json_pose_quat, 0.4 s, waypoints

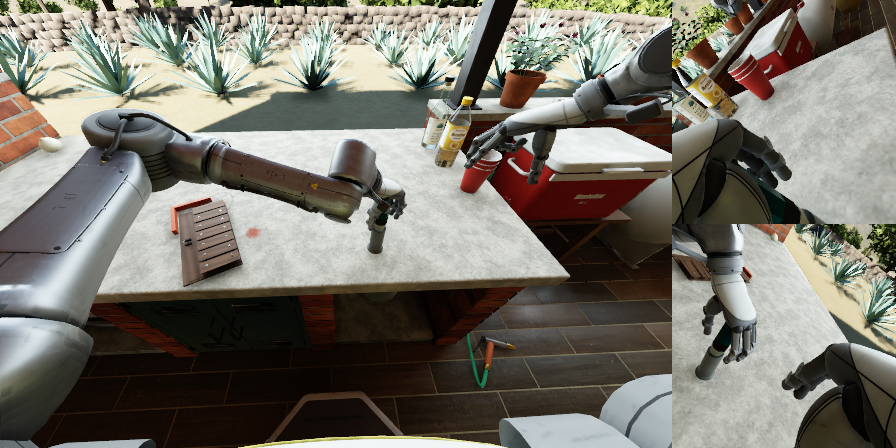R 539 -379 280, 0 0 -100, 64 77 0, 104, tips 9 -10 133, 26 112 135, 7 112 136, -11 43 71. L 549 -150 129, 4 -1 -100, -57 82 -3, 65, tips 12 -11 134, 25 -91 135, 6 -93 136, -11 -92 131. Base. Camera 135 -6 549, 69 -3 -72, -4 -100 0
{"right": {"position": [0.539, -0.379, 0.280], "rotation": [0.001, -0.342, -0.940, 0.000], "gripper": 0.104, "thumb": [0.009, -0.010, 0.133], "index": [0.026, 0.112, 0.135], "middle": [0.007, 0.112, 0.136], "ring": [-0.011, 0.043, 0.071]}, "left": {"position": [0.549, -0.150, 0.129], "rotation": [0.018, -0.299, 0.954, -0.009], "gripper": 0.065, "thumb": [0.012, -0.011, 0.134], "index": [0.025, -0.091, 0.135], "middle": [0.006, -0.093, 0.136], "ring": [-0.011, -0.092, 0.131]}, "base": [0.000, 0.000, 0.000]}

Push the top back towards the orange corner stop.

{"right": {"rotation": [0.001, -0.342, -0.940, 0.001], "gripper": 0.103, "thumb": [0.009, -0.010, 0.134], "ring": [-0.011, 0.044, 0.069]}, "left": {"position": [0.550, -0.150, 0.141], "rotation": [0.015, -0.299, 0.954, -0.016], "thumb": [0.012, -0.010, 0.134], "middle": [0.006, -0.092, 0.135]}}
